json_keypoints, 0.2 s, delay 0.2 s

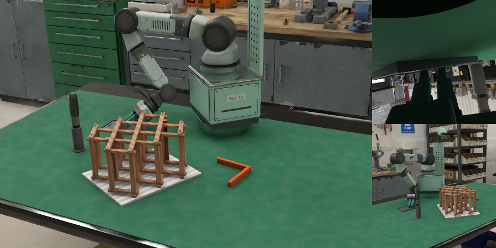R 382 -124 23, 87 0 -50, 0 100 0, 13. Camera 739 1894 896, -27 -88 -40, -95 31 -3
{"arm": {"points": [278.4, -123.7, 83.1, 382.2, -140.3, 23.0, 382.3, -107.3, 23.1]}}

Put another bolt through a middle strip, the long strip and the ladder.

{"arm": {"points": [278.4, -123.7, 81.3, 382.2, -133.8, 21.1, 382.3, -113.8, 21.2]}}
